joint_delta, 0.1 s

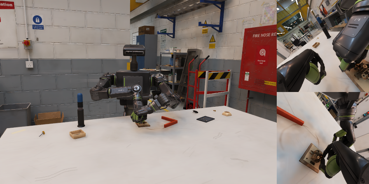R joints 78 6 -83 97 37 -89 64, 488 88 22, 13 -14 -98, 93 36 7, 0, tips 17 38 106, 19 57 108, 7 44 66, -10 41 60, -21 40 54. L joints 66 21 -42 57 97 -81 -54, 589 79 47, -7 -30 -95, -19 94 -28, 0, tips 18 -43 106, 19 -52 107, 6 -45 62, -10 -43 56, -22 -42 51. Torso joints 241. Base. Camera 1747 190 468, -98 -8 -19, -9 100 1

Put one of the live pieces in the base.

R491511510506503515504500t500503499i501497499m500500500r500500500l500500500 Lt504477482i505521483m500500500r500500500l500501500 B500500500
